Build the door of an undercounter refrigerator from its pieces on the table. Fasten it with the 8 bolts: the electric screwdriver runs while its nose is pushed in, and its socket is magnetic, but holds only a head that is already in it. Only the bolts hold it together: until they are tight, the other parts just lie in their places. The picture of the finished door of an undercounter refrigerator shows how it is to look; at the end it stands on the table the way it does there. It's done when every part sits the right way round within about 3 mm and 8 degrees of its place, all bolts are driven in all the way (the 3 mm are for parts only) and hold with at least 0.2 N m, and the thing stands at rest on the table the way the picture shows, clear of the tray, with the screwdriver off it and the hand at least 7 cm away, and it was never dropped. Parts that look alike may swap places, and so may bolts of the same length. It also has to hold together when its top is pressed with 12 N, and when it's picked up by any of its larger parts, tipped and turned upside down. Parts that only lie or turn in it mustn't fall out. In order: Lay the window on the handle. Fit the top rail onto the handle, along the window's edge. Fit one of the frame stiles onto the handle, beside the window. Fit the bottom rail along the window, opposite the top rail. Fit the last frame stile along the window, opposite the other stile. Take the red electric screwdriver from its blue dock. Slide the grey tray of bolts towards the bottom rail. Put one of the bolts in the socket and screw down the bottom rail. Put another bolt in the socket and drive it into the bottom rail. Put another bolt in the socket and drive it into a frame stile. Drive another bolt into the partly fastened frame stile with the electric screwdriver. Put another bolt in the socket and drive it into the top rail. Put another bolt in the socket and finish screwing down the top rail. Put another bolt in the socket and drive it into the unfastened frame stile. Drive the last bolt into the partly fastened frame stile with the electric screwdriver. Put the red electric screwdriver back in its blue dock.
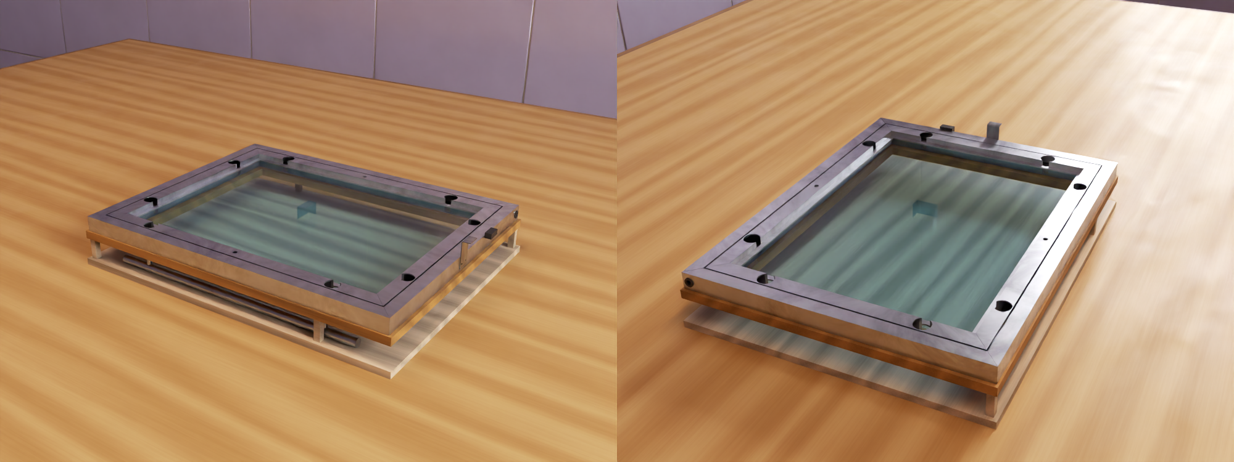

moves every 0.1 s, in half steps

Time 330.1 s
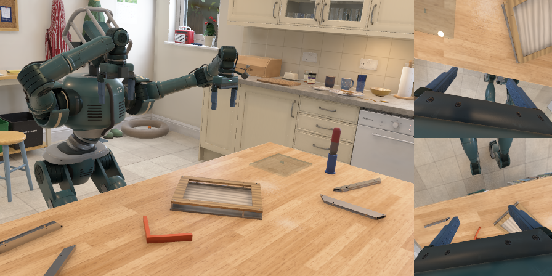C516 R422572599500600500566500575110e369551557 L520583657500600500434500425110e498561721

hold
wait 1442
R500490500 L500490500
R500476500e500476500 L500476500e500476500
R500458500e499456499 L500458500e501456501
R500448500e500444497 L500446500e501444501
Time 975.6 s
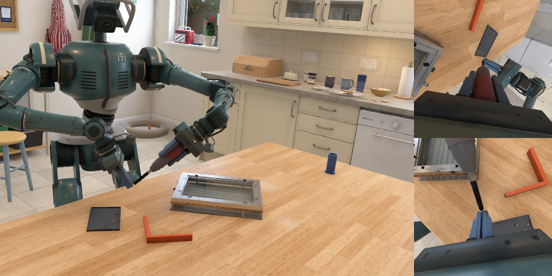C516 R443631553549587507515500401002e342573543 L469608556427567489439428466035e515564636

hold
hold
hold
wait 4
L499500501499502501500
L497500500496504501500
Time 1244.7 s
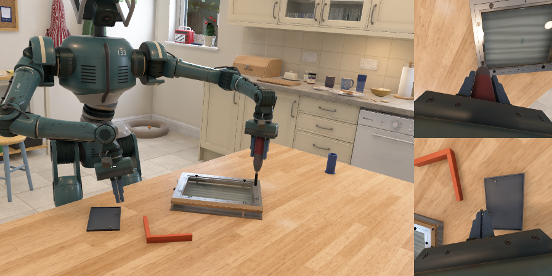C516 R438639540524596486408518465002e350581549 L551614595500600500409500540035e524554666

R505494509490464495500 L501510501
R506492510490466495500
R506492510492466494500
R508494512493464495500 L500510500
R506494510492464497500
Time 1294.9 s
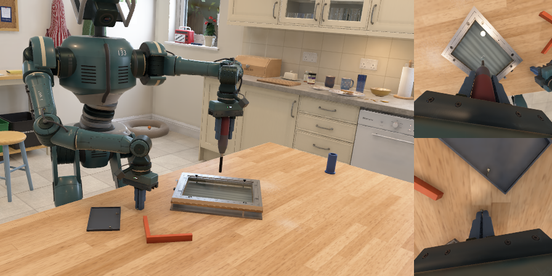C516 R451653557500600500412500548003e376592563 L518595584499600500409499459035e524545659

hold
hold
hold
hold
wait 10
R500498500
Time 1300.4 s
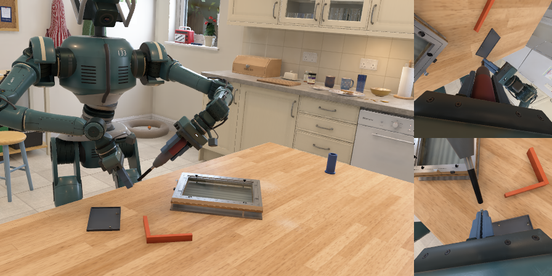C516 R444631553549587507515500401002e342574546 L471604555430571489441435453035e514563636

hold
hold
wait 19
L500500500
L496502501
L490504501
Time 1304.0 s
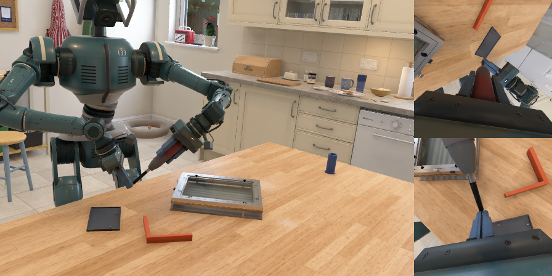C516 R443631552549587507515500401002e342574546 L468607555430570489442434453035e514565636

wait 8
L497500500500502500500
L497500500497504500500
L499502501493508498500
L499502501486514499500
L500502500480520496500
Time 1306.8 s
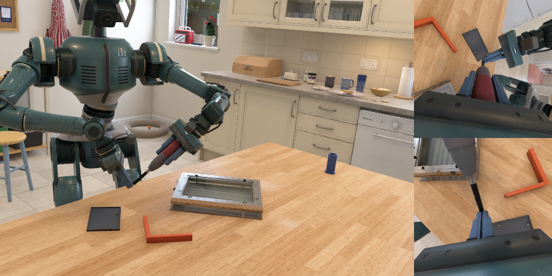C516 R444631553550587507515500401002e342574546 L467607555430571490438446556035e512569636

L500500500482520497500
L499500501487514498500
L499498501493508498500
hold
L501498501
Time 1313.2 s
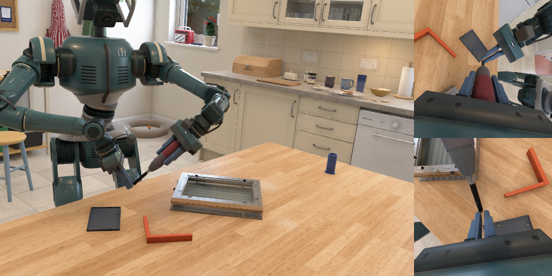C516 R444631552550587507515500401010e342574546 L467607555430571491444453568035e512570636

hold
hold
hold
hold
hold
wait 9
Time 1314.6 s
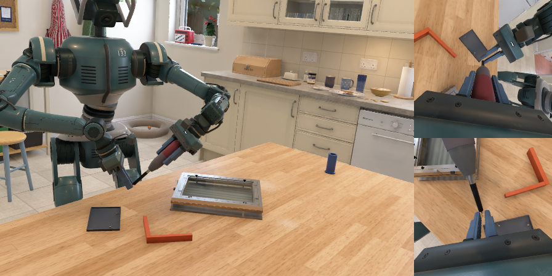C516 R444631553550587507515500401010e342575546 L467607555430571491444453568035e512570636

hold
hold
hold
hold
hold
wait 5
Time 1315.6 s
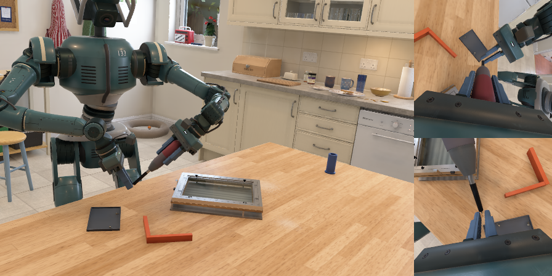C516 R444631552550587507515500401010e342575546 L467607555430571491444453568035e512570636

hold
hold
hold
hold
hold
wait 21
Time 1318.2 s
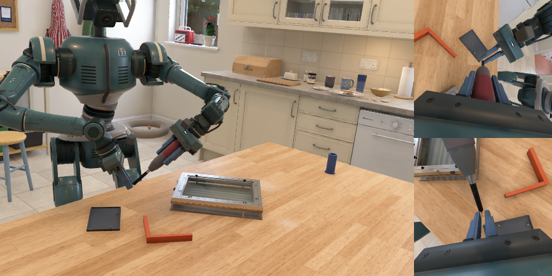C516 R444631552550587507515500401010e342575546 L467607555430571491444453568035e512570636

hold
hold
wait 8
R494502500 L503494500
R489510499500502500500 L510488502
R487512498501508501500e492498499 L530484503502498496500e508480503
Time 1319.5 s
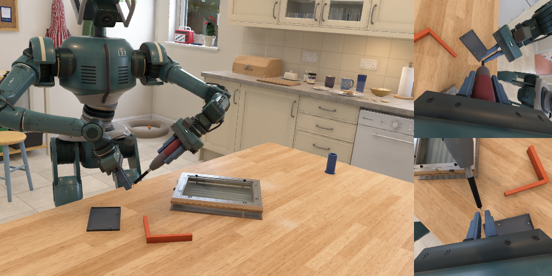C516 R442633552550587507514500401010e341575546 L468606556430571491443453568035e512569636

R490510495505518503500 L553484506506494489500
R496506493505526503500 L577488509508488482500
R499506496508532503500 L594492510510484478500
R500502497508534503500 L604494509511480474500
R499502496508536503500 L607496509513480472500
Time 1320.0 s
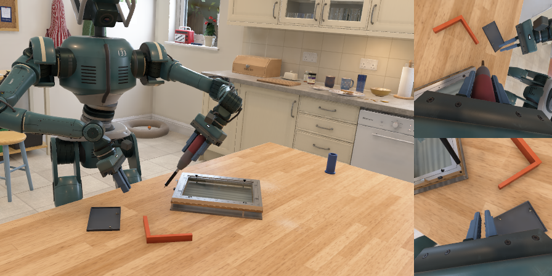C516 R441634551548588500488507401010e341576546 L491604557447584489427461556035e516562639

R498502494508536503500 L607496512512482471500e510464505
R498504494508536503500 L605494513510482472500
R499502493508536503500 L605492513510480472500
R500502494508536503500 L605492513513480472500
R499502496510536505500 L604490515513482472500
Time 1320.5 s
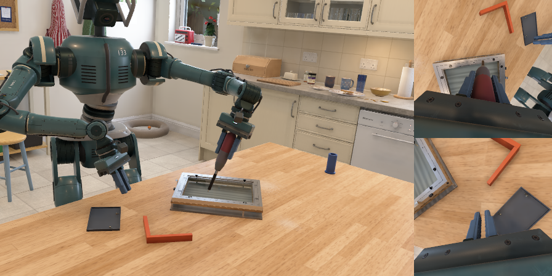C516 R441635549544590492456513411010e342579548 L520603561471595492411476538035e517554639

R498504494511536504500 L604490515512482471500
R498502494508534503500 L604492518512482471500
R498502494508534503500 L601492517510482472500e494474481
R497502497508536503500 L590498517508484476500
R496502496508536503500 L569510511507488481500
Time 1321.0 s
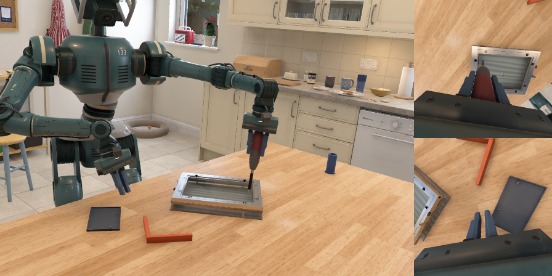C516 R440636548537592487429519432010e345581549 L545602565495600499403496522035e516548635

R496504496508534503500 L541522507505492488500
R498504494508534503500 L518524503
R497504497508536503500 L503518500501500499500
R497502497508536503500
R497502497510534505500
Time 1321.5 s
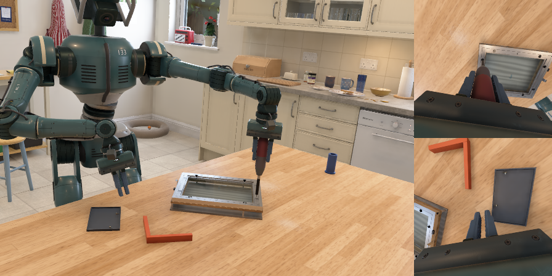C516 R440636547529594483411521459010e348584551 L549606566499600501402499520035e514550632

R498502494510536505500
R497502497508536503500
R497502497508534503500e513504499
R497502497510534502500
R497502497508536503500
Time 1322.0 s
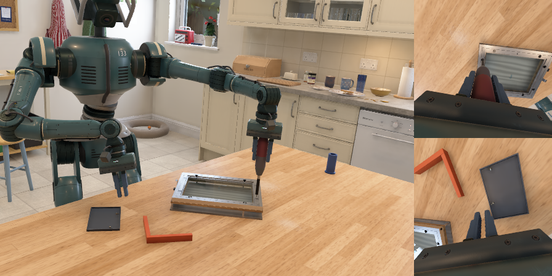C516 R439637546521596484402520492010e352586551 L549606566499600500402499520035e514550632

R496500498508536503500
R496502498508536503500
R497502497510536505500
R499502499510534505500
R497502497508534503500
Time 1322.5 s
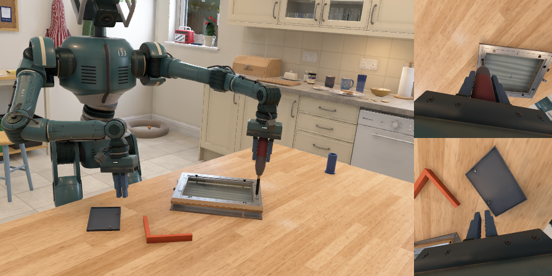C516 R438638545512598486404516525010e356588553 L549606566499600500402499520035e514550632

R497502497508536503500
R497502497508536503500
R499502499508534503500
R499502499508534503500
R497502500510536502500
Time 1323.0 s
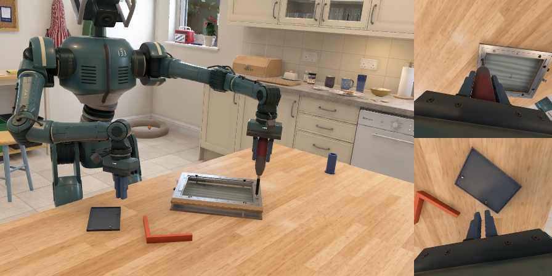C516 R438638545506599491417510555010e360589555 L549606566499600500402499520035e514550632

R497502500510536502500
R497504500508536503500
R499504499508534503500
R499504499508534503500
R500512500508528503500
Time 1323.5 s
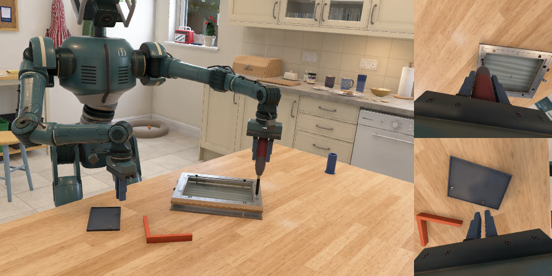C516 R438639544502600498439502579010e362591557 L549606566499600500402499520035e514550632

R499528501505520503500
R497536503503512500500
R499532501500506500500
R499522499
hold
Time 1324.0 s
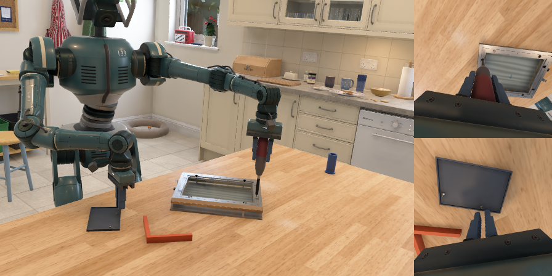C516 R437647544500600500445500584010e363593559 L549606566499600500402499520035e514550632

hold
hold
hold
hold
hold
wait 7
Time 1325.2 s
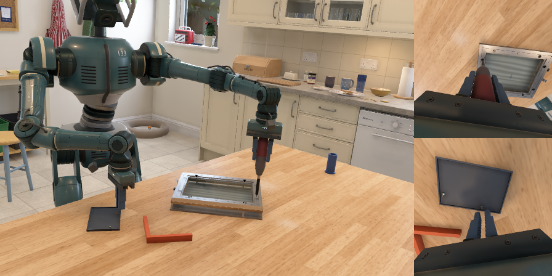C516 R437647544500600500445500584010e363593559 L549606566499600500402499520035e514550632

hold
hold
hold
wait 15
R499502499
R497502497
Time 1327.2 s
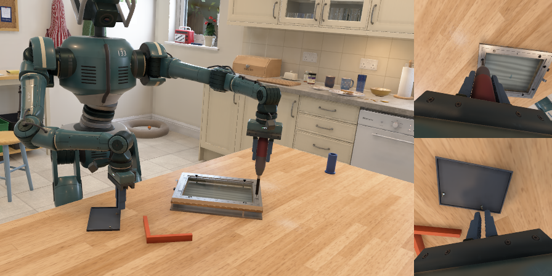C516 R437647544500600500445500584010e363593559 L549606566499600500402499520035e514550632

R493504495
R492504497
R492504497
R493504495
R492506494
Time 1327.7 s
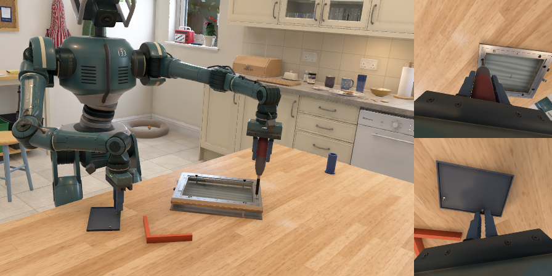C516 R436648543500600500445500584010e362593559 L549606566499600500402499520035e514550632

R491506492
R492506494
R493506495
R493506495
R490504495
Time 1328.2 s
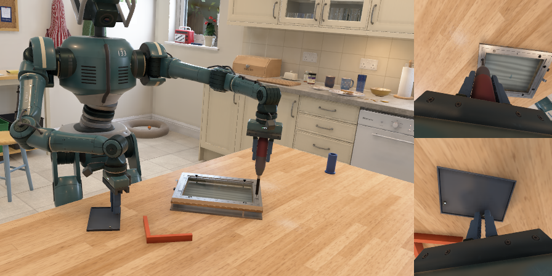C516 R434649542500600500445500584010e360594559 L549606566499600500402499520035e514550632

R492506497
R496508498
R499510499
R500508500
R500506500
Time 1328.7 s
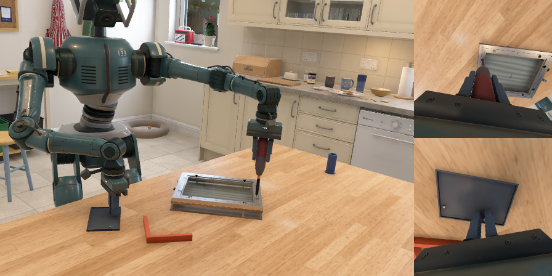C516 R433651541500600500445500584010e359594559 L549606566499600500402499520035e514550632

R500506500
hold
R500500500
hold
hold
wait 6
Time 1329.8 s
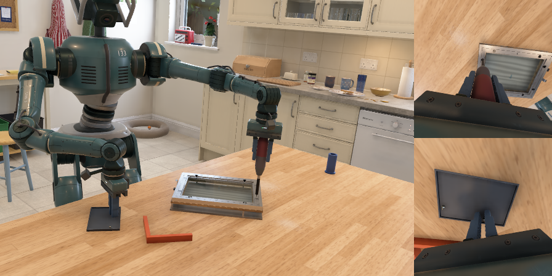C516 R433652541500600500445500584010e359594559 L549606566499600500402499520035e514550632

R500500500500500500490
hold
hold
hold
hold
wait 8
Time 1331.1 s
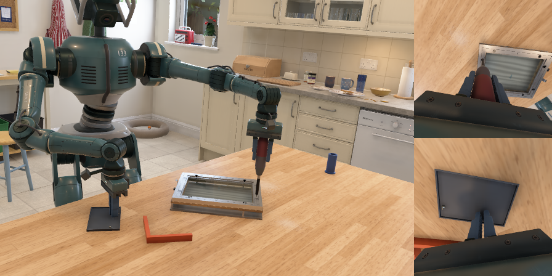C516 R433652541500600500445500584006e359594559 L549606566499600500402499520035e514550632

R499500501
R493498501
R487496501
R480498499
R479500500
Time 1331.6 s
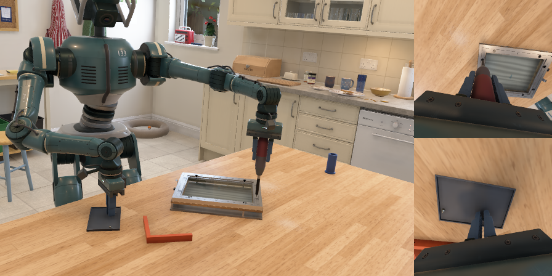C516 R430651541500600500445500584006e357595559 L549606566499600500402499520035e514550632

R480502502
R486502502501500501514
R492502499501500501504
R497500497500500500500
R501492499
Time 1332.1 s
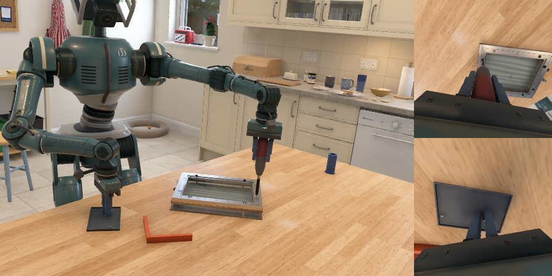C516 R427652541500600500445500584010e354595558 L549606566499600500402499520035e514550632

R503486500
R512484508
R519488515
R523494517
R518498514
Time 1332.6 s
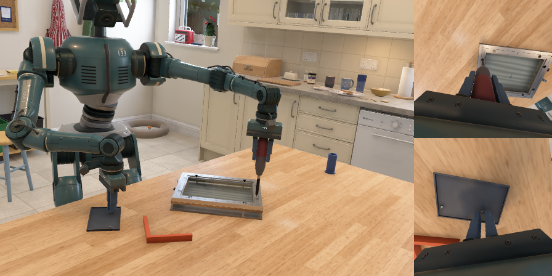C516 R431649544500600500445500584010e357594558 L549606566499600500402499520035e514550632

R509500508
hold
hold
hold
hold
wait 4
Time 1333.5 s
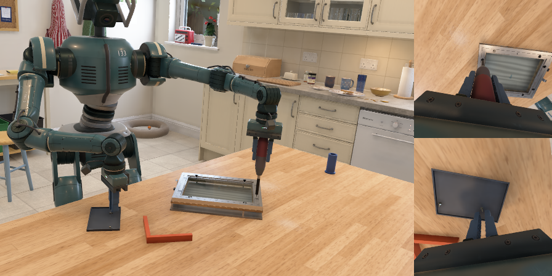C516 R432649544500600500445500584010e358594559 L549606566499600500402499520035e514550632

hold
hold
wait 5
R500502500500498500503
R501504501
R503506503499500499497
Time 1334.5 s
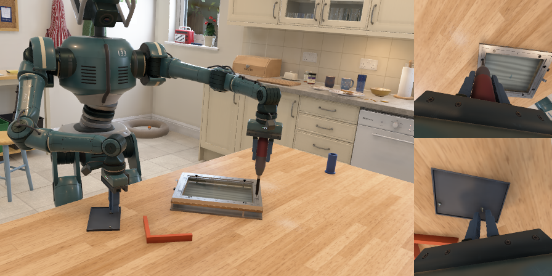C516 R432649544500600500444500583013e358595559 L549606566499600500402499520035e514550632

R503508503
R501508501
R500508500
R497506500
R497506500
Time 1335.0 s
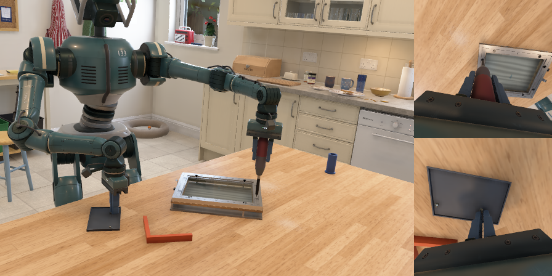C516 R432651545501600500445501583005e358595559 L549606566499600500402499520035e514550632

R499504499
R500504500
R500500500
hold
hold
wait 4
